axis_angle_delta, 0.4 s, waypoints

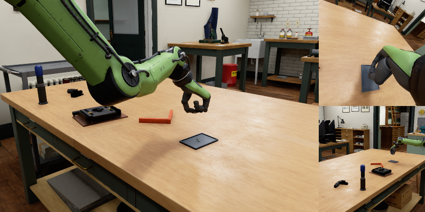R 577 -415 94, 11 12 -99, 51 -86 -5, 0, tips 18 41 106, 19 54 108, 7 44 70, -10 41 63. Base. Camera -289 -584 389, 91 31 -29, 32 -95 -1

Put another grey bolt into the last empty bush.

position: -0.4 0.1 9.0; rotation: -0.02 0.03 -1.00 6.1; thumb: 0.0 0.1 0.0; index: 0.0 -0.1 -0.1; middle: 0.0 0.0 0.0; ring: 0.0 0.0 0.0
base: 0.0 0.0 0.0
